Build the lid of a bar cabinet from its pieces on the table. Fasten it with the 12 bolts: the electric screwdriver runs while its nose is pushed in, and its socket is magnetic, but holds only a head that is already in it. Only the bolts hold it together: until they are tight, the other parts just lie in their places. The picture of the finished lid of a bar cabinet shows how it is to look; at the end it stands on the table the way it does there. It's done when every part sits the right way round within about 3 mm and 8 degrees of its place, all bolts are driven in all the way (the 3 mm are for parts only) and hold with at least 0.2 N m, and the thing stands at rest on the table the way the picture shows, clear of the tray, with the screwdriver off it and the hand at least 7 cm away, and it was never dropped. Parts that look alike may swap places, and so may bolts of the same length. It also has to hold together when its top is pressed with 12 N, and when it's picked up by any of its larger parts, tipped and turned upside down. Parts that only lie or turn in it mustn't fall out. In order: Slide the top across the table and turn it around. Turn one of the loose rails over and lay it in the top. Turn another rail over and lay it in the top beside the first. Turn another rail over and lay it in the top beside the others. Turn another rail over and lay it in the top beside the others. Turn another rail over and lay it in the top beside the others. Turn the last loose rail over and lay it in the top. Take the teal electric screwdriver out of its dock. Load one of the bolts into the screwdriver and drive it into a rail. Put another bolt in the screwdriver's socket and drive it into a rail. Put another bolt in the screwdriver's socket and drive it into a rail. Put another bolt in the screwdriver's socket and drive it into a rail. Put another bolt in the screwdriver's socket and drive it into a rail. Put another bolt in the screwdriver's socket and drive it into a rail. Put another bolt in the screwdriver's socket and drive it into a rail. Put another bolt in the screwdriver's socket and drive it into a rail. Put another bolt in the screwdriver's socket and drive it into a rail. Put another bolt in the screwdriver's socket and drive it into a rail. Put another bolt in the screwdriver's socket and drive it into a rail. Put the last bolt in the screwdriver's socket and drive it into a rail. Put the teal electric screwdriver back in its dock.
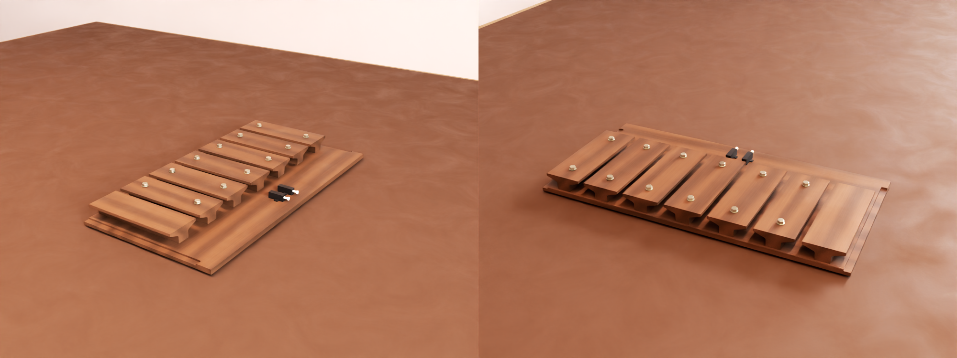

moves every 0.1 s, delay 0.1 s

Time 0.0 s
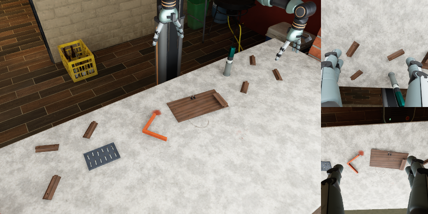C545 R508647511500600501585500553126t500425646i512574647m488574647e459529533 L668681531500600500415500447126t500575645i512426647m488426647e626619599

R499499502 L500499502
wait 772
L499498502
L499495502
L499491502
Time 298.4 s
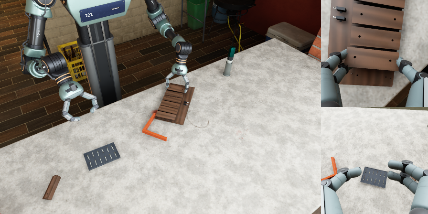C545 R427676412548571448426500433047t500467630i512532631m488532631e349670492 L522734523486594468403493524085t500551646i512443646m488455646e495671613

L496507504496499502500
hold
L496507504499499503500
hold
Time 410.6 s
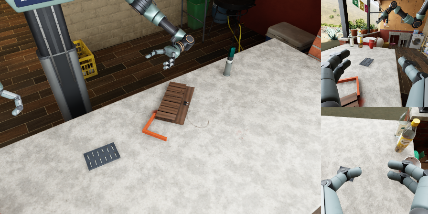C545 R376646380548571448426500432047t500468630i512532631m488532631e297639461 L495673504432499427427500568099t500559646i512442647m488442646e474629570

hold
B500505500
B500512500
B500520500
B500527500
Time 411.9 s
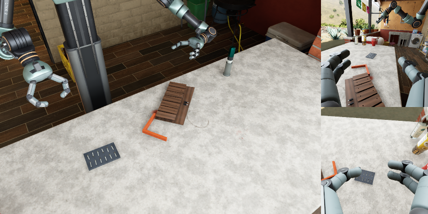C545 R415646405548571448426500432047t500468630i512532631m488532631e337639486 L534673528432500427427500568099t500559646i512442647m488442646e513628595

B499574500
B499575500
B499576500
B499575500
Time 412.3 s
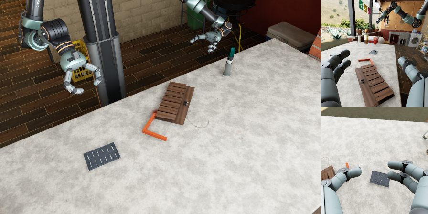C545 R442646422548571448426500432047t500468630i512532631m488532631e363639503 L561674545432499427427500568099t500559646i512442647m488442646e539628611

B499575500
B499573500
B499571500
B499568500
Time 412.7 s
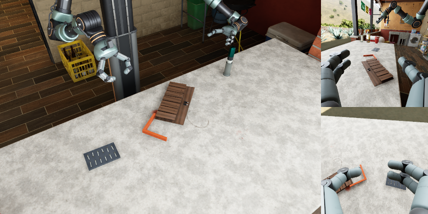C545 R464646436548571448426500432047t500468630i512532631m488532631e382639515 L583673560432500427427500568099t500559646i512442647m488442646e559628624

B499564500
B499558500
B499553500
B500547500
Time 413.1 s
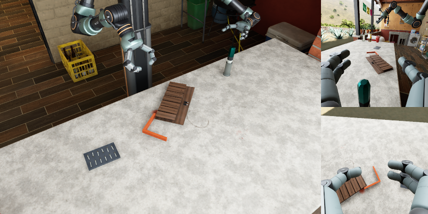C545 R489646452547571448426500432047t500468630i512532631m488532631e409639532 L608674575432499427427500568099t500559646i512442647m488442646e585629641

B500542500
B500535500
B499528500
B499520500
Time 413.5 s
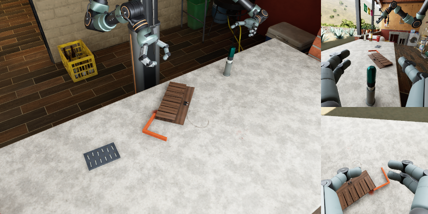C545 R501646459547571448426500432047t500468630i512532631m488532631e420639539 L620674583432499427427500568099t500559646i512442647m488442646e596629648

B500512500
hold
hold
hold
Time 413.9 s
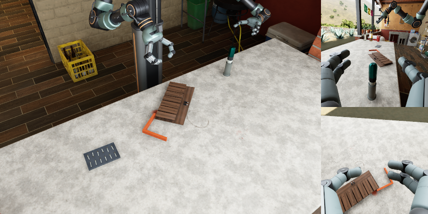C545 R504646462548571448426500432047t500468630i512532631m488532631e425639542 L623674585432499427427500568099t500559646i512442647m488442646e601629651

hold
hold
hold
hold
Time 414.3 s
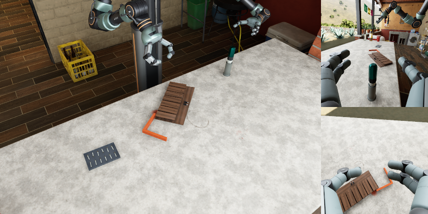C545 R504646462548571448426500432047t500468630i512532631m488532631e425639542 L623673585432499427427500568099t500559646i512442647m488442646e601628651

hold
hold
hold
hold
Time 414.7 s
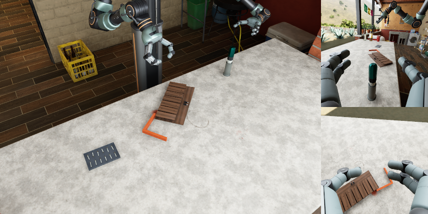C545 R504646462548571448426500432047t500468630i512532631m488532631e425639542 L623673585432500427427500568099t500559646i512442647m488442646e601628651

hold
R499502501 L499502501
R499508501e501509500 L499508501e500509499
R499516501e501518499 L499515500e500518501
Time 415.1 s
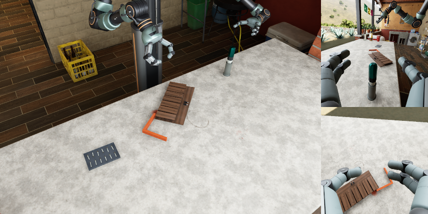C545 R504647462548571448426500432047t500468630i512532631m488532631e425639542 L623674585432500426426500568099t500559646i512442647m488442646e601629651

R499522500e501525498 L499521500e500525502
R499526500e500528499 L499526500e500528501
R499530500e500532499 L499530501e500532501
R499534501e500537499 L499534501e500537501
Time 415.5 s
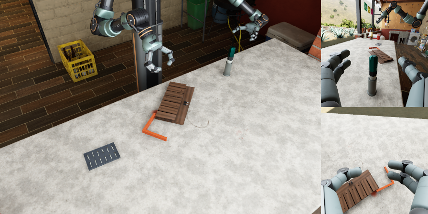C545 R504659461548571448426500432047t500468630i512532631m488532631e425651543 L623686585433500426426500567099t500559646i512442647m488442646e601640650

R499533501e500540496 L500534500e501540504
R498533501e499542494 L500533500e501542506
R498528501e498541492 L500529500e501541510
R499523501e498539490 L501524500e501539512
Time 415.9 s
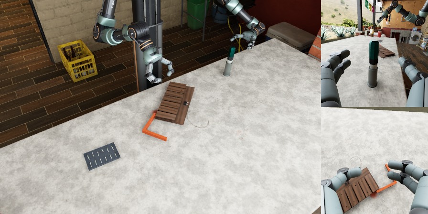C545 R504672461547571448426500432047t500468630i512532631m488532631e426661545 L622699585433501425425500567099t500559646i512442647m488442646e601651648

R499517501e498535489 L501518500e501535513
R499509501e498526489 L501510500e501526513
Re498517491 Le501517510
hold
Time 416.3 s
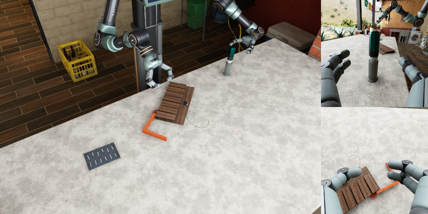C545 R504677462548571448426500432047t500468630i512532631m488532631e425670543 L623705585432500426426500568099t500559646i512442647m488442646e601659651

hold
hold
hold
hold
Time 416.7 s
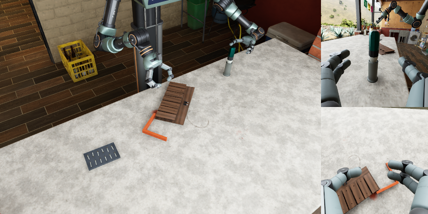C545 R504677462548571448426500432047t500468630i512532631m488532631e425670542 L623705585432500427427500568099t500559646i512442647m488442646e601660651

hold
hold
hold
L499499501
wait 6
L499499500
L498499498
L496499495500501500500
L493499491500502500500
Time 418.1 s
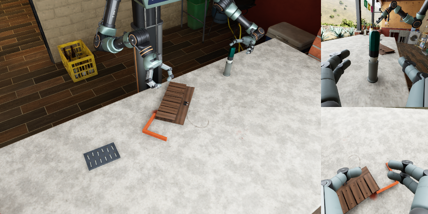C545 R504677462548571448426500432047t500468630i512532631m488532631e425670542 L622705584432500427427500568099t500559646i512442647m488442646e601660651

L490498486500504500500t500496500i500504500m500505500
L485498481500505500500t500488500i500512500m500512500
L481498477500506500500i500512500m500513500
L478499476500506500500t500491500i500512500m500512500
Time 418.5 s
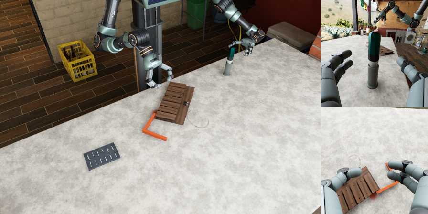C545 R504677462548571448426500432047t500468630i512532631m488532631e425670542 L618704578428499431431500572086t500552646i512449647m488449646e600661648

L478499477500505500500t500495500i500505500m500505500
L480499481t500497500i500505500m500505500
L484499487t500495500i500504500m500504500
L488500492t500502500m500504500
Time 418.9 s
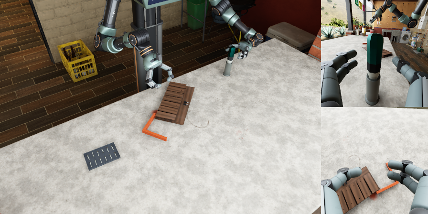C545 R504677461548571448426500432047t500468630i512532631m488532631e425670542 L610704569424499435435500576071t500546646i512457647m488457646e597665645

L492500495t500491499i500512499m500512499
Lt500480497i500519498m500518498
Lt500478496i500517497
Lt500504500i500493501m500493501
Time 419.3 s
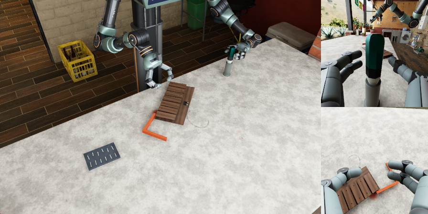C545 R504677462548571448426500432047t500468630i512532631m488532631e425670542 L607705567424499435435500576045t500533645i512471646m488471645e595666645

hold
Lt500514502
Lm500494500
hold
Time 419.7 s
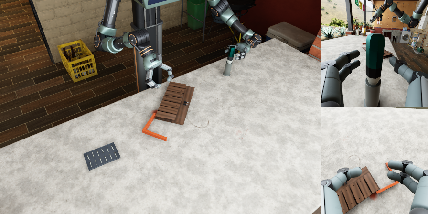C545 R504677462548571448426500432047t500468630i512532631m488532631e425670542 L607705567424499435435500576063t500541645i512461647m488461647e595666645

hold
hold
hold
hold
hold
hold
hold
L500499501
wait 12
Lt500495500i500505500m500505500
hold
Lt500495500i500505500m500505500
Lt500495500i500505500m500505500
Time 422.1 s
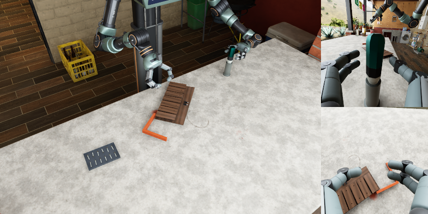C545 R504677462548571448426500432047t500468630i512532631m488532631e425670542 L607705567424499435435500576056t500537645i512464647m488464647e595666645

Lt500495500i500505500m500505500
Lt500495500i500506500m500505500
Lt500495500i500506500m500505500
Lt500495500i500506500m500505500
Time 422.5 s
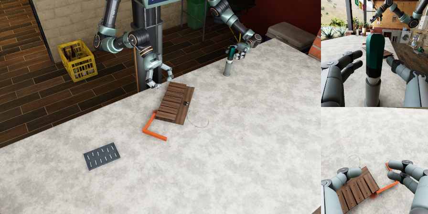C545 R504677462548571448426500432047t500468630i512532631m488532631e425670542 L607705567424499435435500576047t500533645i512469647m488468647e595666645

Lt500495500i500506500m500505500
Lt500495500i500506500m500505500
Lt500495500i500506500m500505500
Lt500495500i500506500m500505500
